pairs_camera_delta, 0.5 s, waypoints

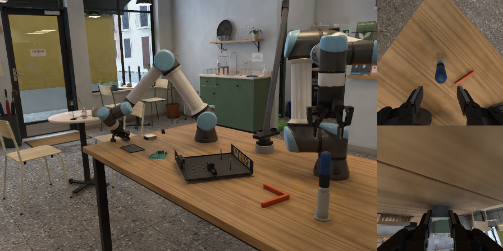R -417 77 2143, 30 53 79, -92 -6 39, 29. L 441 22 1037, 4 97 22, -99 0 15, 60. Camera 567, -3 -97 -22

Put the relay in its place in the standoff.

R: position x=+11 y=-21 z=-12 rotation rx=-0.7 ry=+0.0 rz=+2.0 grip=-10 | L: rotation rx=+0.0 ry=+0.0 rz=+0.1
